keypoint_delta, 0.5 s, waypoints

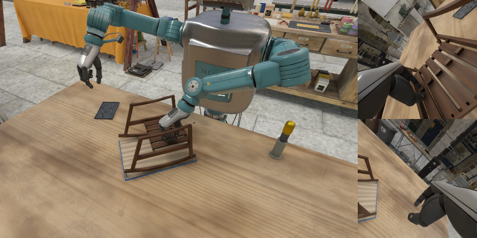R -317 391 668, 0 100 0, -46 0 -89, 12, tips 15 28 124, 15 66 125, 7 43 74. L -25 556 534, 5 99 -15, 94 1 35, 6, tips 15 -32 124, 15 -62 125, 6 -45 69. Base. Camera 678, 1 65 76, 100 -1 0

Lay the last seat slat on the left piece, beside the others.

R501500500502501503498501495t500500500i500500500m500501499 L500500500508501503491500497t500508500i499497500m500500504 B500500500
